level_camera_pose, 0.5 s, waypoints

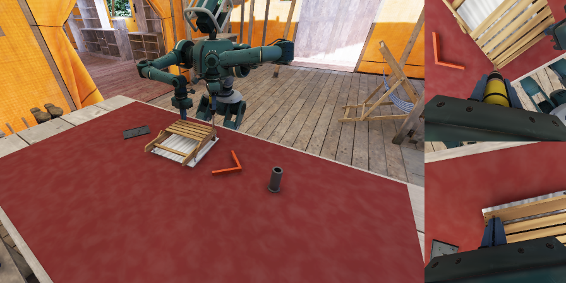R -175 511 972, 0 100 1, 88 0 -48, 2. L -6 388 864, 0 100 0, -18 0 98, 34. Base. Camera 598, -1 57 82, 100 2 0
R456628493500600501588500452002 L499597466500600500482500598034 B500500500

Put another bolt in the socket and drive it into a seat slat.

R456628493500600501588500452003 L499599466500600500482500598000
